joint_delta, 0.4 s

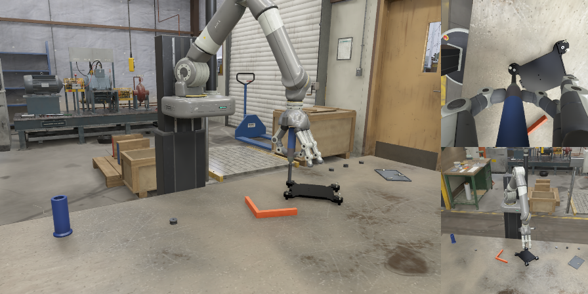R joints -31 34 -5 118 -4 34 -1, 475 212 128, 0 -1 -100, 96 28 -1, 22, tips 0 -26 157, 30 103 173, 0 20 159, -30 95 176. Torso joints 805. Base. Camera 1361 -598 426, -85 48 -22, 49 87 0

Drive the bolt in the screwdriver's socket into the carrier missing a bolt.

R501512502500505486503485t500515493i500505497m500476487r500500500 B500500500
